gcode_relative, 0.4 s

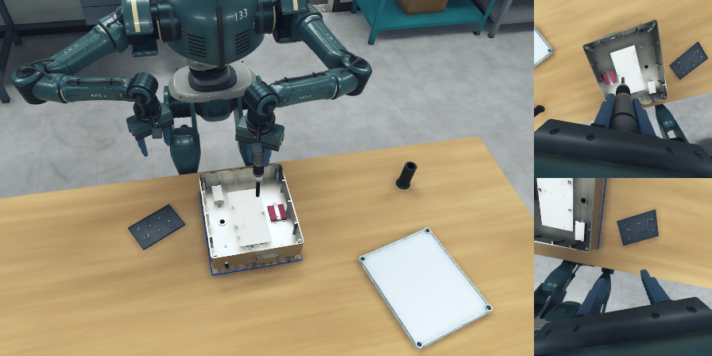R 325 -215 1024, 0 0 -100, 43 -90 0, 60. L 469 49 1081, 1 0 -100, -50 -87 -1, 30. Base. Camera 1214 -125 1978, -60 16 -79, 20 98 4

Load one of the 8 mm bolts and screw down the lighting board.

T2 G91 G1 X0.0 Y0.0 Z0.0 A0.0 B0.0 C0.0 S0.0
M100 (base) 0.0 -58.2 -0.1
